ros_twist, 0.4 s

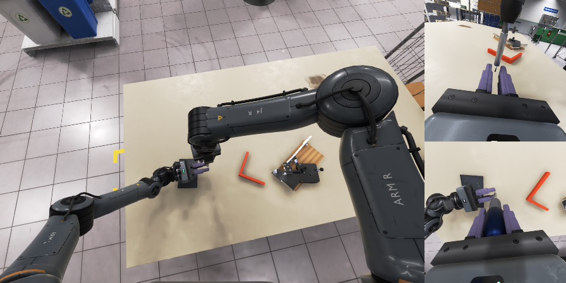R 408 22 220, 1 0 -100, 26 -97 0, 35. L 406 31 57, 25 -96 -11, -97 -26 0, 17. Base. Head 0 69. Camera 216 0 890, 36 0 -93, 0 -100 0

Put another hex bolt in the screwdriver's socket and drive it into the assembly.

right_twist: {linear: {x: -0.010, y: -0.003, z: 0.052}, angular: {x: 0.00, y: 0.00, z: 0.00}}
right_gripper: {position: 0.000}
left_twist: {linear: {x: 0.000, y: 0.000, z: 0.000}, angular: {x: 0.00, y: 0.00, z: 0.00}}
left_gripper: {position: 0.017}
cmd_vel: {linear: {x: 0.000, y: 0.000}, angular: {z: 0.000}}
head: {pan: 0.00, tilt: 0.00}
